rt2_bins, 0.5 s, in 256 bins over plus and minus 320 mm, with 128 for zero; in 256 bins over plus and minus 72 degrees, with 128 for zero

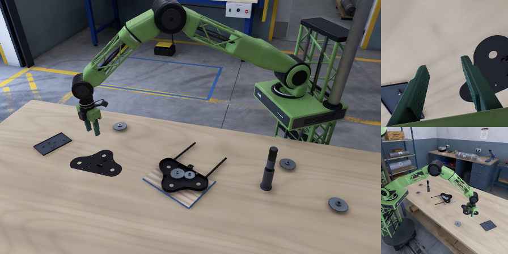R 1049 -64 70, 0 0 -100, -57 82 0, 50. Base. Camera 979 1160 923, -26 -77 -59, -95 32 0

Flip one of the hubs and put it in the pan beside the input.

0 105 111 125 128 128 130 132 128 128 128
